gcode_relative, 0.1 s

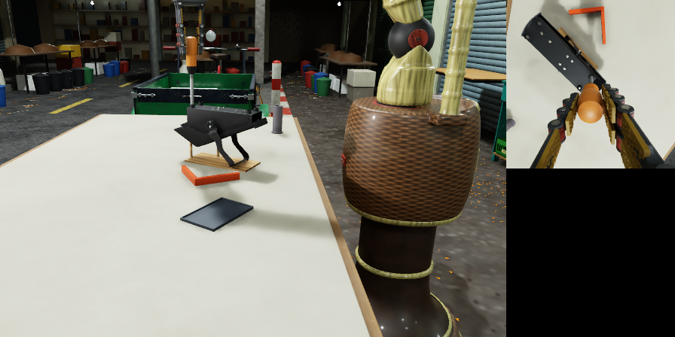R 682 10 351, 0 0 -100, 91 41 0, 36. Base. Camera 457 1288 400, 3 -95 -31, -100 -3 1

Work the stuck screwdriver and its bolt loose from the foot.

G91 G1 X0.0 Y0.0 Z0.0 A0.0 B-0.2 C0.0 S20.4
